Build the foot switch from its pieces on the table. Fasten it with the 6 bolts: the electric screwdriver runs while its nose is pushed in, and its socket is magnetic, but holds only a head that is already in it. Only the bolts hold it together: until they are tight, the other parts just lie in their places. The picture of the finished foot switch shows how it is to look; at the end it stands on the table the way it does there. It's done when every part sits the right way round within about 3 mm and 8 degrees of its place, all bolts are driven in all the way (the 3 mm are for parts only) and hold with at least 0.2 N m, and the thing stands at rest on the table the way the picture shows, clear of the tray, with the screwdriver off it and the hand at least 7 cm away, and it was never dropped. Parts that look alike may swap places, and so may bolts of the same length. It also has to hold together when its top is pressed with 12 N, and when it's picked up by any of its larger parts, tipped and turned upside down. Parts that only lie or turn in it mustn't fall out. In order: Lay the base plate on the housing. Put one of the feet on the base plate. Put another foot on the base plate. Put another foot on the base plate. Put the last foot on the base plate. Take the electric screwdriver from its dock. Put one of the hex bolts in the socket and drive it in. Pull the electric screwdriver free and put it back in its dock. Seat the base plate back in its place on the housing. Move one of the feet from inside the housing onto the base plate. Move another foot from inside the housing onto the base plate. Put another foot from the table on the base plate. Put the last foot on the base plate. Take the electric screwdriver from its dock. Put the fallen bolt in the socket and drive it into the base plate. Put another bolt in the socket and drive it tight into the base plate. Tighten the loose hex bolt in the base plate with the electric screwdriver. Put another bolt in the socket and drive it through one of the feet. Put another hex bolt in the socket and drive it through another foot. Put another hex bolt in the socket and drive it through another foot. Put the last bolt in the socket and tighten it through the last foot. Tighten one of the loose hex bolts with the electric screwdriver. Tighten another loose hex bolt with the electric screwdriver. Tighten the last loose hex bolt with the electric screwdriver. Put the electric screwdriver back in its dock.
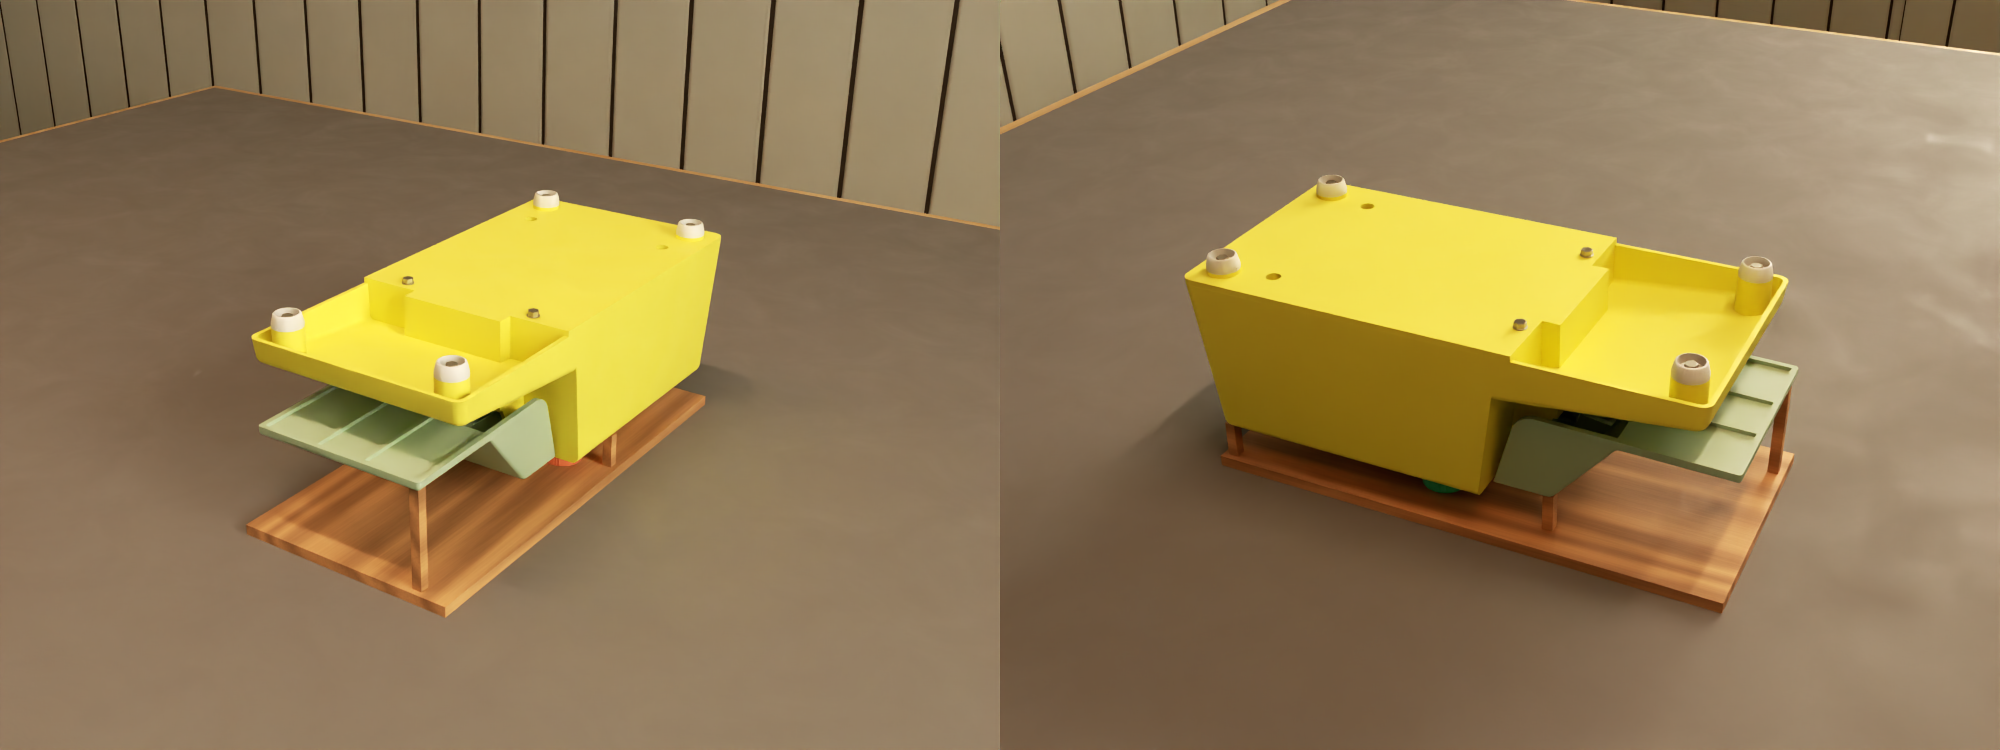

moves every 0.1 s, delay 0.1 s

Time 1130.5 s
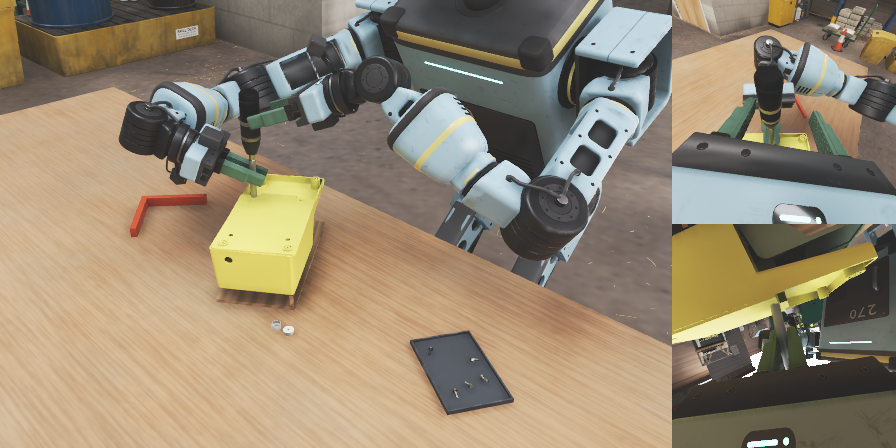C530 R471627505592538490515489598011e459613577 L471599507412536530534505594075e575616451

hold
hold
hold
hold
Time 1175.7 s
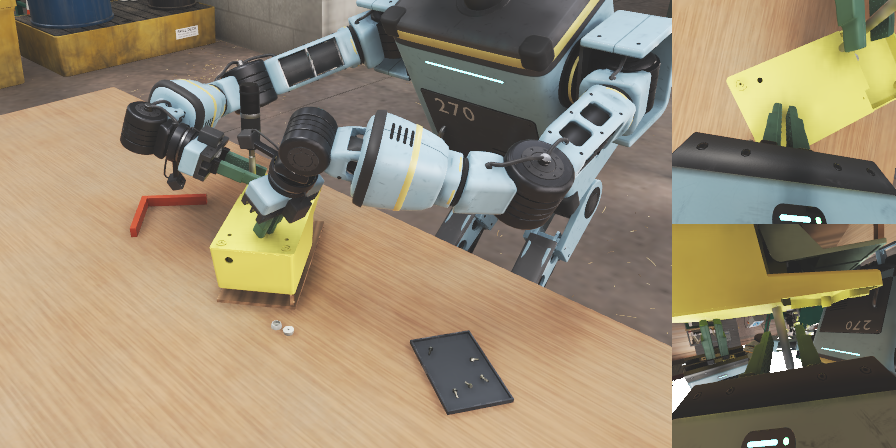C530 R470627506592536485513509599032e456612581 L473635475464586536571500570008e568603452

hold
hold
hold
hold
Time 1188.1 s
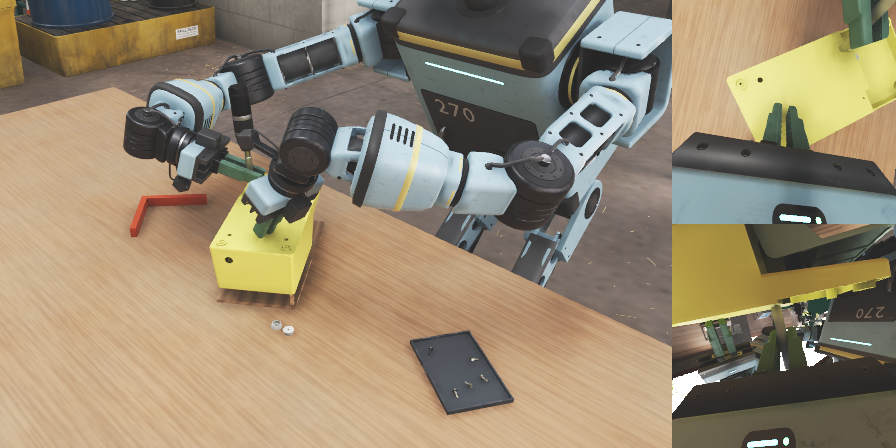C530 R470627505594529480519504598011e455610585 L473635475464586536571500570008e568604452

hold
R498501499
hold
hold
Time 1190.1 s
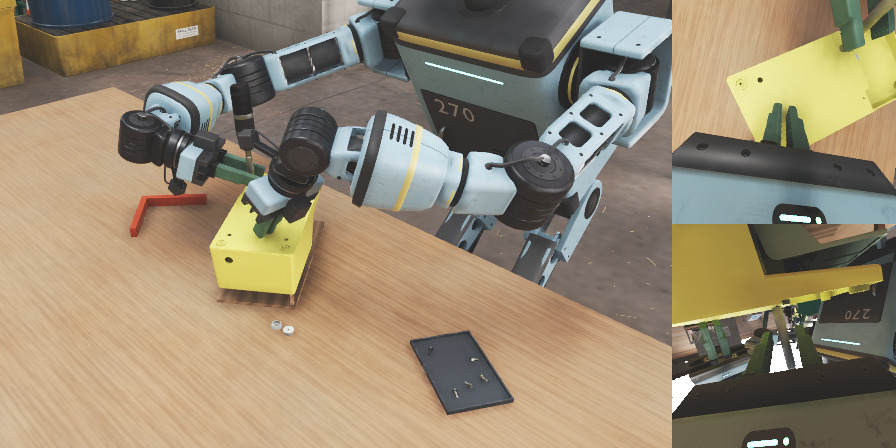C530 R470627506595529486513504599032e456609580 L473635475464586536571500570008e568604452

hold
hold
hold
hold
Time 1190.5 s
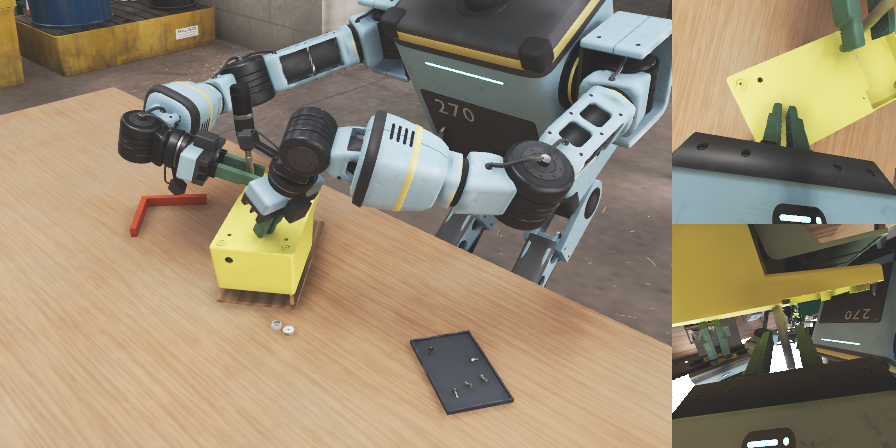C530 R470627506595529486513504599032e456609579 L473635475464586536571500570008e568604452

hold
hold
hold
hold
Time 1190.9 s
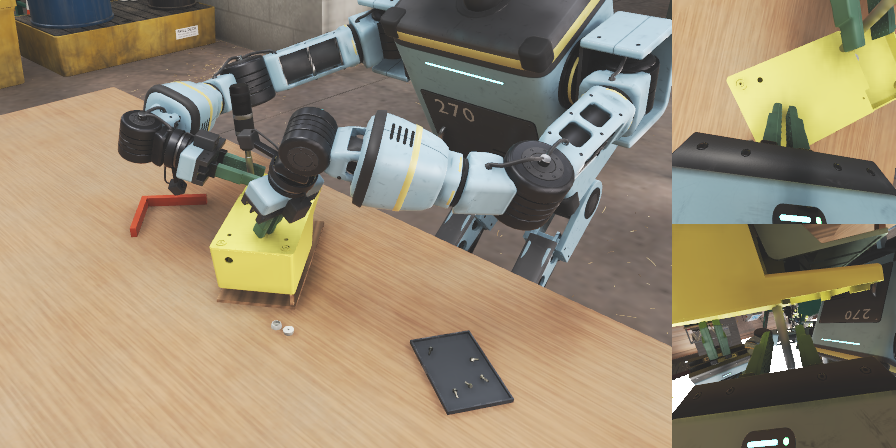C530 R470627506595529486513504599032e456609579 L473635475464586536571500570008e568604452

hold
hold
hold
hold
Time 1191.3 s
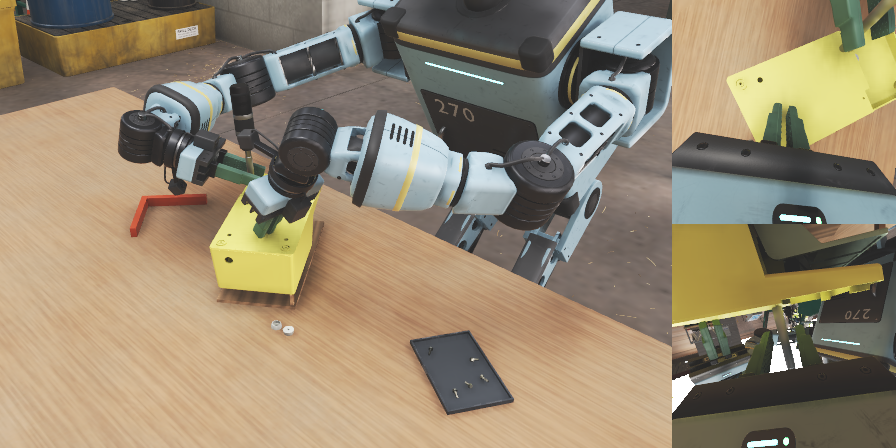C530 R470627506595529486513504599032e456609580 L473635475464586536571500570008e568604452

hold
hold
hold
hold
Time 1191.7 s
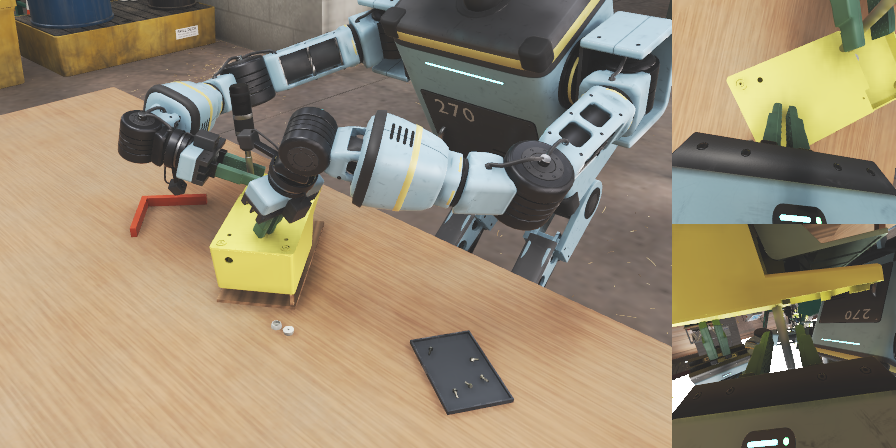C530 R470627506595529486513504599032e456609580 L473635475464586536571500570008e568604452

hold
hold
hold
hold
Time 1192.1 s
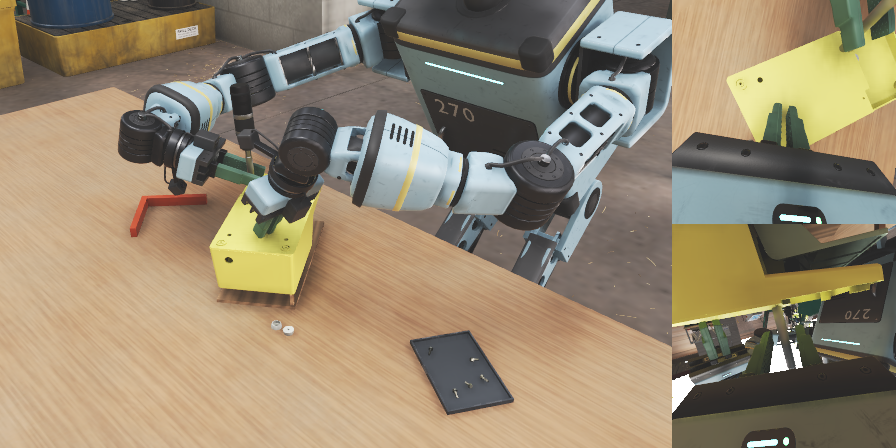C530 R470627506595529486513504599032e456609580 L473635475464586536571500570008e568604452

hold
hold
hold
hold
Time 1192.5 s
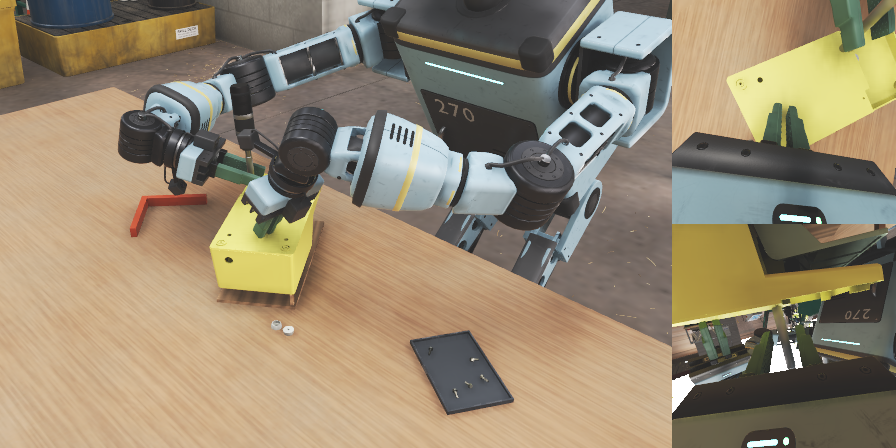C530 R470627506595529486513504599032e456609580 L473635475464586536571500570008e568604452

hold
hold
hold
hold
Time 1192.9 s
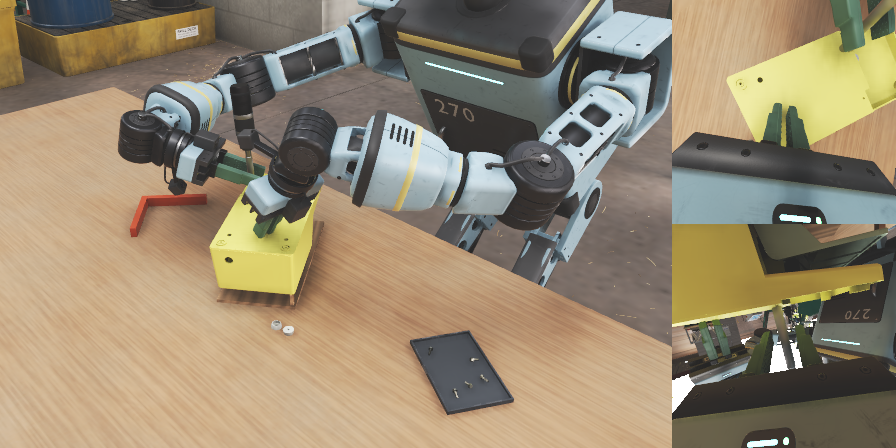C530 R470627506595529486513504599032e456609580 L473635475464586536571500570008e568604452

hold
hold
hold
hold
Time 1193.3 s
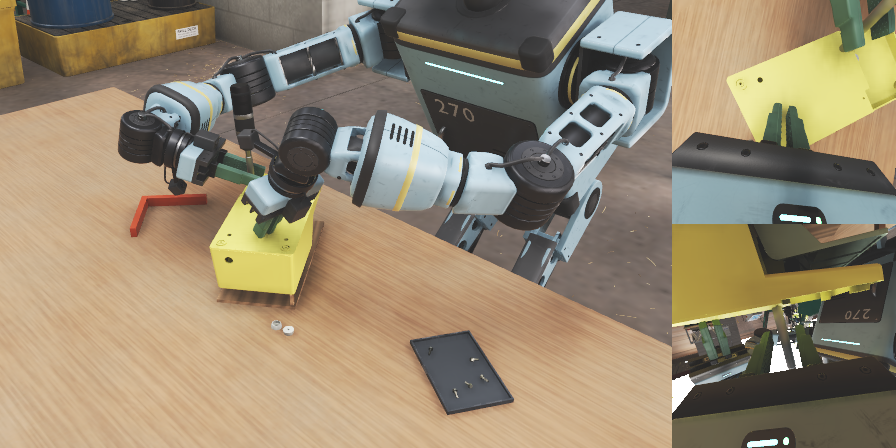C530 R470627506595529486513504599032e456609580 L473635475464586536571500570008e568604452

hold
R499501499500502500500
R499501498500505500500
R500501498500510500500
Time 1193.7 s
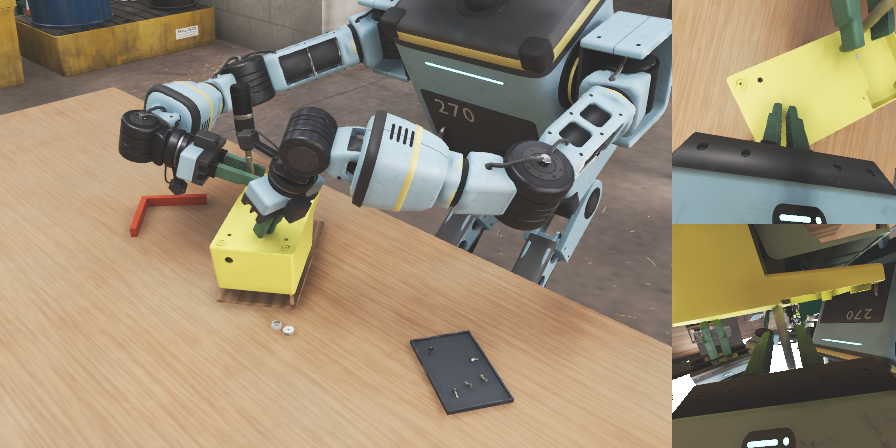C530 R470627505594529484515504599032e456609580 L473635475464586536571500570008e568604452

R500500498499515500500
R499500498499518500500e494502538
R498500498500518500500
R498501497501518499500
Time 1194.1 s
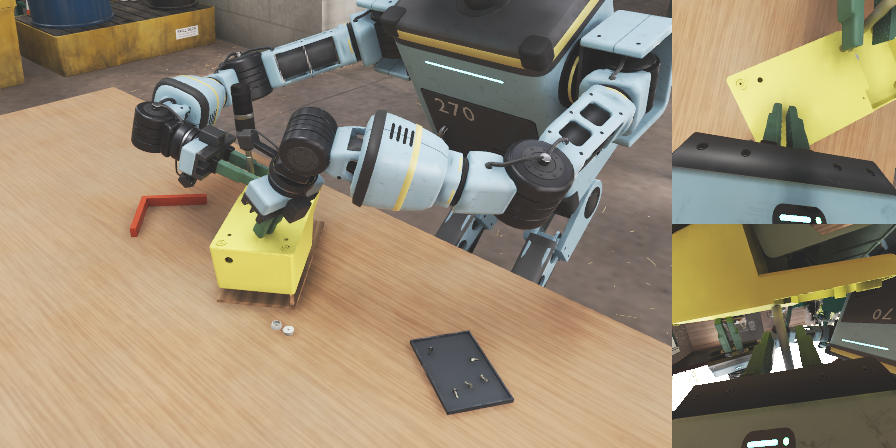C530 R470626505588529463537505593032e454611593 L473635475464586536571500570008e568603452

R498502497501518498500
R497500497501518498500
R496501497501518499500
R497501497501517499500
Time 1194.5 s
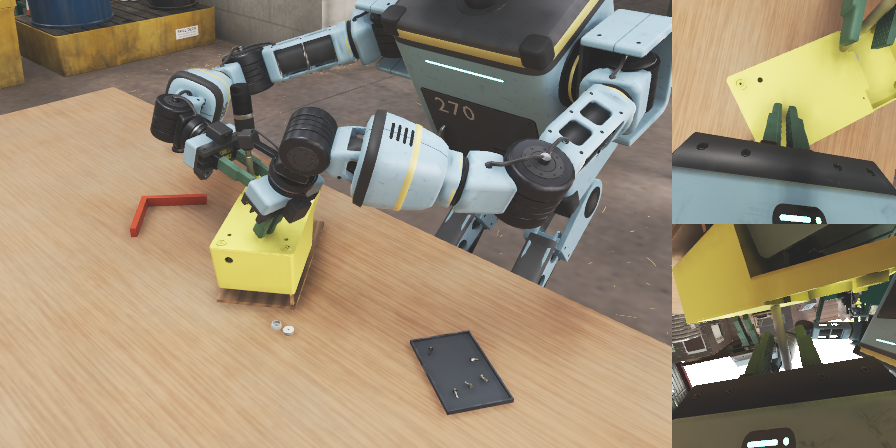C530 R470626504576528442560503580032e453612607 L473635475464586536571500570008e568603452

R497500497501517498500
R496501497501518498500
R496501497501518498500
R496502497501518498500
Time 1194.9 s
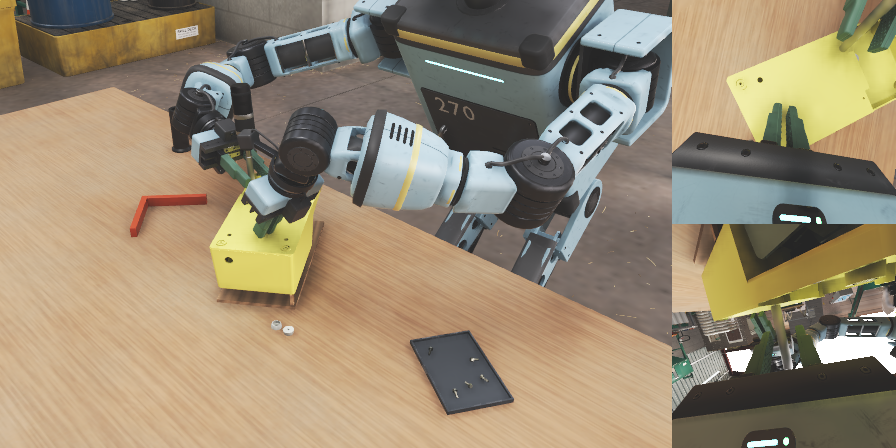C530 R469626503559528424579501561032e454611618 L473635475464586536571500570008e568603452

R496501498501518499500
R496501498501518499500
R496501498501518498500e499483513
R496501498501516498500
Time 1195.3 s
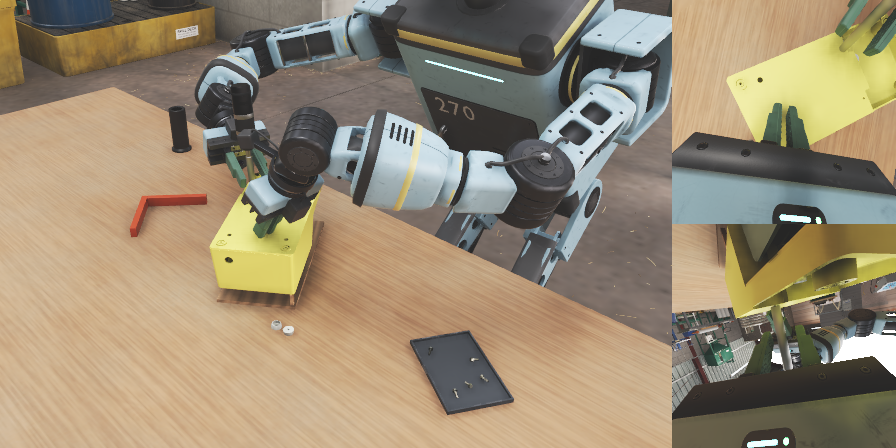C530 R468626502537528411593498538032e455608626 L473635475464586536571500570008e568603452

R496501498501514499500
R497500498501512499500
R503498497500508498500e495467496
R504497497499505498500
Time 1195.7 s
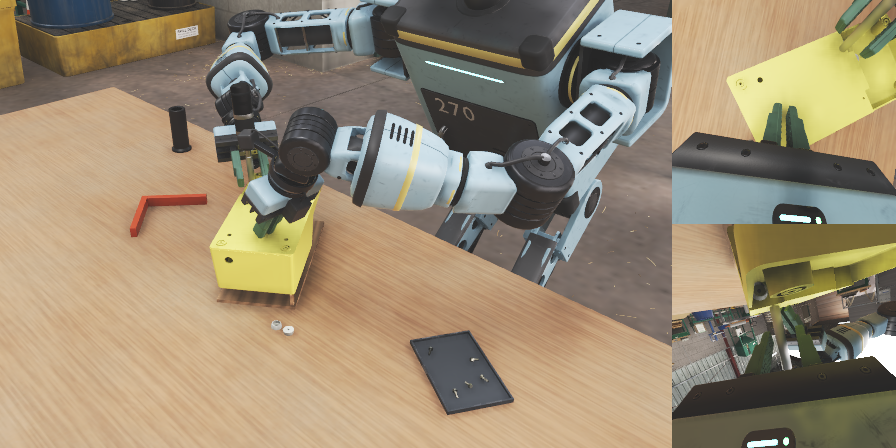C530 R467626501519528406598496519032e454598629 L473635475464586536571500570008e568603452

R497501500501507499500e496462491
R493504502502508500500
R492503502502509500500
R494501500502508500500
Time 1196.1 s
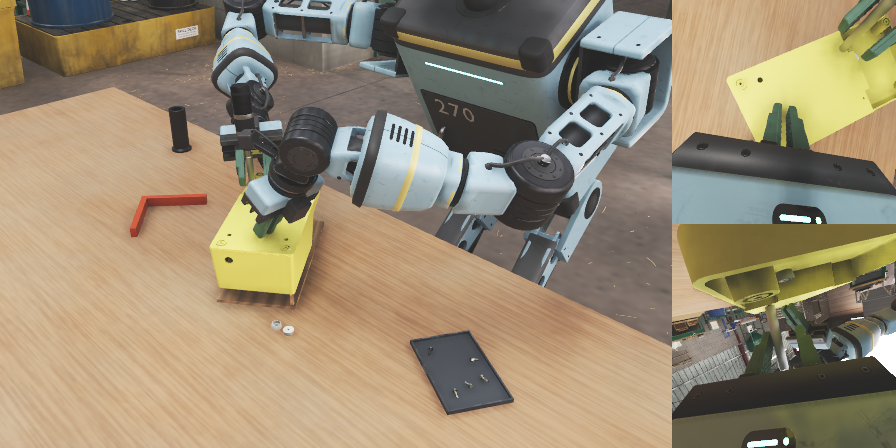C530 R467626501510527404599495509032e452584625 L473635475464586536571500570008e568604452

R497503499501507499500
R497502499501507499500
R498502500501505500500
hold
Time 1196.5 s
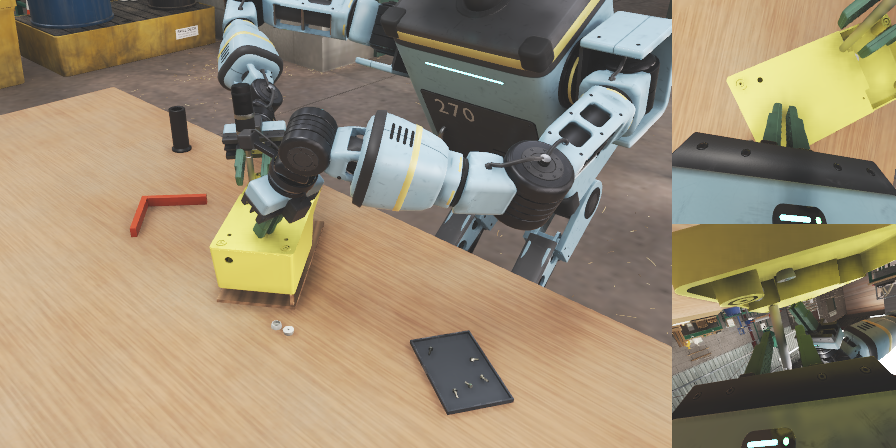C530 R466626502501529404600493499032e452576622 L473635475464586536571500570008e568604452

hold
hold
hold
hold
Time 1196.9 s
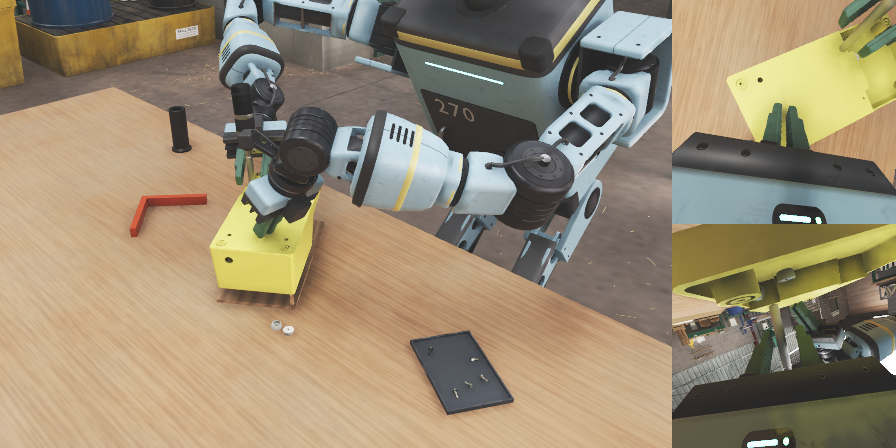C530 R466626502500529404600494498032e452575621 L473635475464586536571500570008e568604452

hold
hold
hold
hold
